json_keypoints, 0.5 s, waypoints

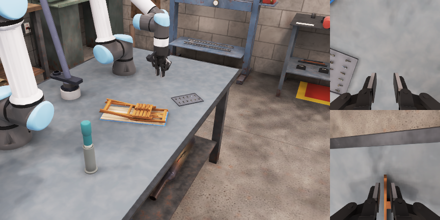R 277 -773 42, 26 -2 -96, -96 8 -26, 16. L 400 256 132, -1 0 -100, -97 26 1, 28. Camera 1077 -1069 772, -38 78 -51, 89 45 3
{"right": {"points": [245.8, -771.3, 158.0, 294.6, -774.6, 47.0, 260.2, -771.9, 37.5]}, "left": {"points": [401.1, 255.8, 251.5, 377.1, 262.1, 131.7, 423.3, 249.9, 131.3]}}

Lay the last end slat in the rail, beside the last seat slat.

{"right": {"points": [248.9, -770.5, 146.3, 296.8, -774.1, 34.9, 262.3, -771.7, 25.7]}, "left": {"points": [401.0, 255.7, 251.6, 377.2, 262.3, 131.7, 423.3, 249.6, 131.4]}}
